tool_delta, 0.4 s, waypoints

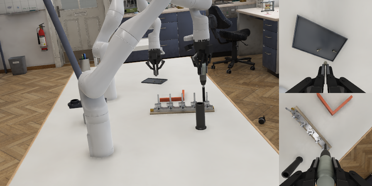R 261 417 1534, 0 100 0, 74 0 67, 32. L 52 548 2051, -3 97 -24, 99 0 -12, 3. Camera 623, -3 31 95, 100 10 0

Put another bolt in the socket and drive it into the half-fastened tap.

R500500499500500500490 L449535503511512554497
